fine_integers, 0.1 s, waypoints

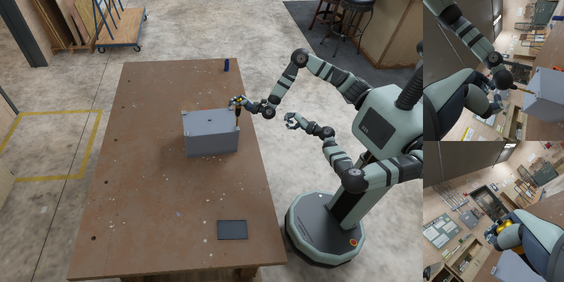R 609 -435 393, 99 0 12, -1 -100 9, 0, tips 13 34 101, 18 37 103, 4 30 101, -10 38 102. L 393 -256 343, 67 -47 -57, -8 72 -69, 6, tips 14 -26 91, 15 -53 92, 5 -37 62, -9 -34 55. Base. Camera 1037 507 1251, -22 -63 -75, -95 33 0
60947,-43530,39262,20399,929,23047,0,1252,3424,10142,1768,3655,10328,444,3041,10053,-1016,3777,10224,39304,-25576,34309,-4437,22876,-8766,608,1404,-2608,9066,1490,-5275,9164,540,-3677,6210,-851,-3362,5523,0,0,0

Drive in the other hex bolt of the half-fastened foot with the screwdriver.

60914,-43563,39245,20470,855,23044,0,1884,5234,9334,1272,777,8041,468,2752,9848,-1010,3932,10209,39286,-25594,34301,-4524,22784,-8747,593,1411,-2614,9066,1490,-5268,9156,539,-3684,6132,-852,-3365,5439,44,7,2
